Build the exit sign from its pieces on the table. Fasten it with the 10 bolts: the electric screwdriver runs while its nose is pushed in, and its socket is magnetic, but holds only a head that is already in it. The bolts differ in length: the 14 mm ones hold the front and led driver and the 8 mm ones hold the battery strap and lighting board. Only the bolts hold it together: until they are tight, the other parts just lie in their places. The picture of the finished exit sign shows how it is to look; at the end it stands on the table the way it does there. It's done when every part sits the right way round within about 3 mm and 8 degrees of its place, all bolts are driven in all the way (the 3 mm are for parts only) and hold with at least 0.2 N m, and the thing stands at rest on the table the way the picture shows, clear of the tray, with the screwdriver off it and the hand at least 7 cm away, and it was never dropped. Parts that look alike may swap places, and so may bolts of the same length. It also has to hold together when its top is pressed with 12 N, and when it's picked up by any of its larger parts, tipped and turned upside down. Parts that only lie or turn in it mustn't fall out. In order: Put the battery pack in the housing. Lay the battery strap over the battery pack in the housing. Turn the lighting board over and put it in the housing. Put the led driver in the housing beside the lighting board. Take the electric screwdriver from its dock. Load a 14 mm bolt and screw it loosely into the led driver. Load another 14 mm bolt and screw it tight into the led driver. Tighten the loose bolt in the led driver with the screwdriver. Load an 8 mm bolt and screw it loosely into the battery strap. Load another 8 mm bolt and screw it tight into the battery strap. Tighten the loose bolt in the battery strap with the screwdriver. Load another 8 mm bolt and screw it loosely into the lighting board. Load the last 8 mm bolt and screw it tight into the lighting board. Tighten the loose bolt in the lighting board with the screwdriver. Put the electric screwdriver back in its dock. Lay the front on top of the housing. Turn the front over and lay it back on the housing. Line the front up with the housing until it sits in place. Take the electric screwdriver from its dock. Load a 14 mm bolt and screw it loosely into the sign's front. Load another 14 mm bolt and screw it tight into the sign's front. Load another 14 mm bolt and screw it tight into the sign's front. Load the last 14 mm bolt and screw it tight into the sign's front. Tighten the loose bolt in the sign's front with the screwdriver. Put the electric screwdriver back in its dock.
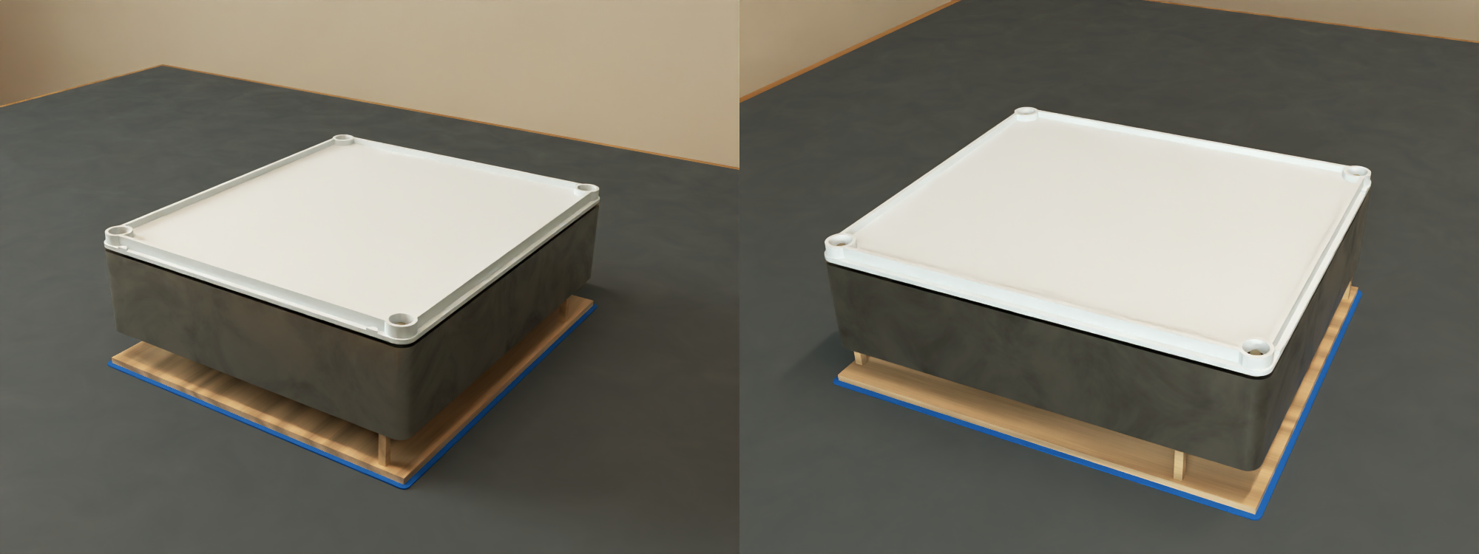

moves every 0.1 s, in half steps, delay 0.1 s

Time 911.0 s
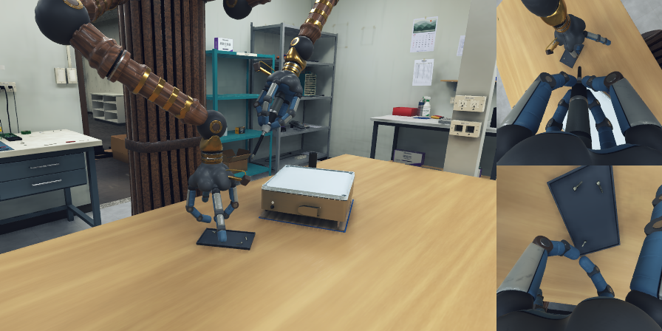C514 R477600476500600500404500473006t500488663i646500658m500513663r354500657e397467451 L517532514461582458416487552023t500521678i521500678m500478678r479500678e582387589

Lt498477485
Lt498477485
Lt498477485
Lt498477485
Lt498477485r537500473
Lt498477485
Lt498477485
Lt498477485
Lt498477485
Lt498477485
Lt498477485
Lt498477485
Lt498477485
Lt498477485
Lt498477485
Lt498477485
Lt498477485
L497496506504500503500t498477485
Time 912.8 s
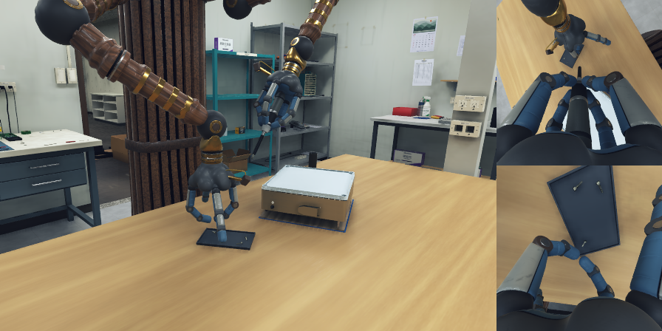C514 R477600476500600500404500473006t500488663i646500658m500513663r354500657e397467451 L517532514461582458416487552023t500521678i521500678m500478678r479500678e582387589

L495496509509502507500t498477485
L492496511519504513500t498477485e501506496
L488498515524504515500t498477485
L488500515528502514500t498477485e499518490
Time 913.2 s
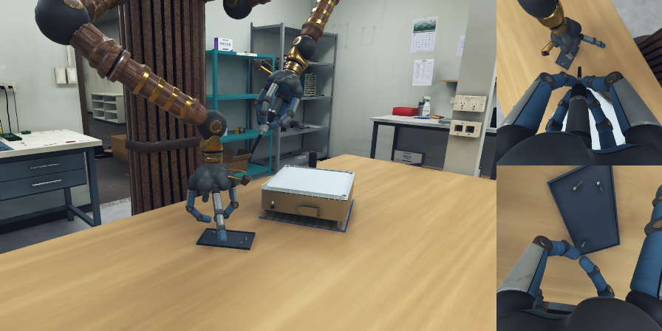C514 R477600476500600500404500473006t500488663i646500658m500513663r354500657e397467451 L516531515456582464418479552023t500521678i521500678m500478678r479500678e582387589

L487500510531498512500t498477485
L492500501528492504500t498477485e475498460
L493504491525486493500t498477485e457480444
L496506485522482483500t498477485e437466429
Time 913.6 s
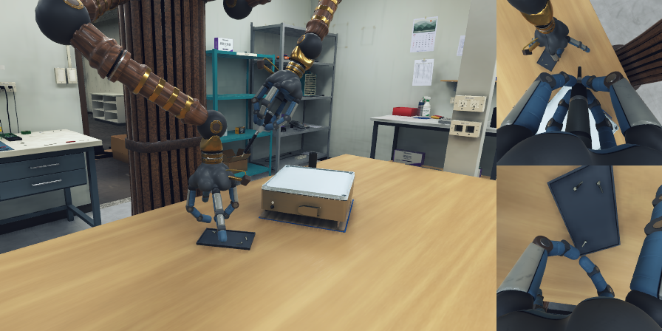C514 R477600476500600500404500473006t500488663i646500658m500513663r354500657e397467451 L514532517450585482419461544023t500520678i521500678m500478678r479500678e579388584

L498508484517482476500t498477485e430462430
L500504482511484475500t498477485e443474446
L500504486509484479500t498477485e461490463
L502504488509484479500t498477485r537499473e468496468
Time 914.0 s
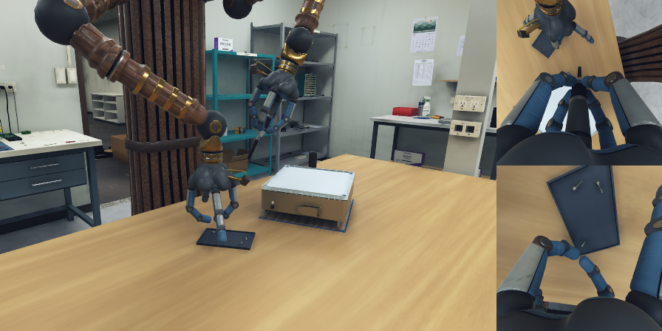C514 R477600476500600500404500473006t500488663i646500658m500513663r354500657e397467451 L513535513464593488409469528023t500520678i521500678m500478678r479500678e566381571

L504504484511484477500t498477486e465500463
L505504478511482475500t498477486e459504460
L501508478512480473500t498477486e457510458
L501510478512480473500t498477485e455516456
